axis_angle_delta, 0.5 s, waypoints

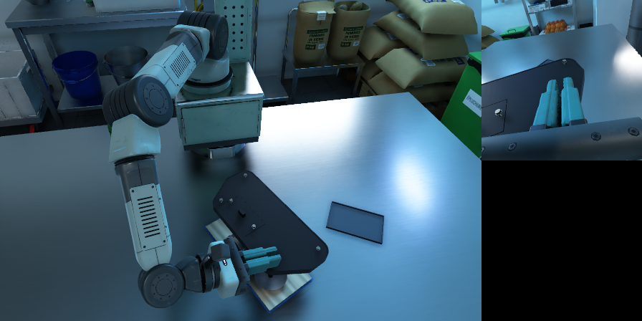R 561 27 915, -15 97 -20, 99 15 0, 8. Camera 883 -114 1517, -70 16 -69, 20 98 2

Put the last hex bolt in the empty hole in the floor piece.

position: 0.0 0.0 -0.5; gripper: 0.0
